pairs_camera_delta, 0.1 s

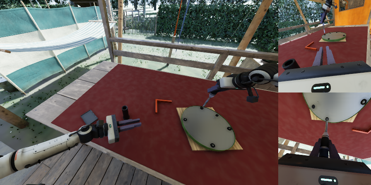R 467 -12 587, 5 21 98, -100 -6 7, 31. L -5 170 524, 92 -8 37, 33 65 -68, 15. Base. Camera 594, 0 -72 -69

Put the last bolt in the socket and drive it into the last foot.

R: position x=+0 y=+4 z=+6 grip=-31 | L: position x=+0 y=+0 z=+0 rotation rx=+0.0 ry=+0.1 rz=-0.1 | base forward=+0 left=+0 turn_left=+0.0
